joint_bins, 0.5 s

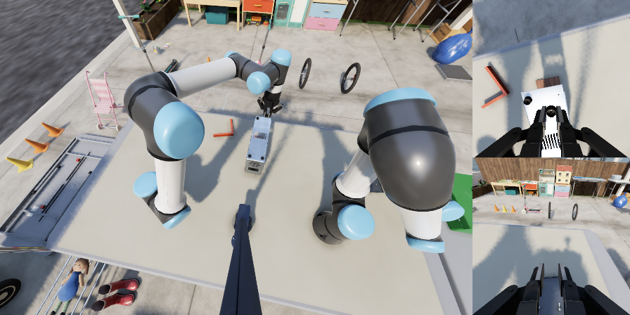R joints -97 -17 153 122 31 71, 374 -674 147, 87 2 -50, 5 -100 5, 22. L joints 33 23 78 102 90 18, 537 -43 232, -1 1 -100, -25 -97 -1, 15. Camera -95 12 846, 48 9 -87, 18 -98 0

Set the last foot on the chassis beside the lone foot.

109 211 135 181 128 97 66 131 137 128 137 128 129 1
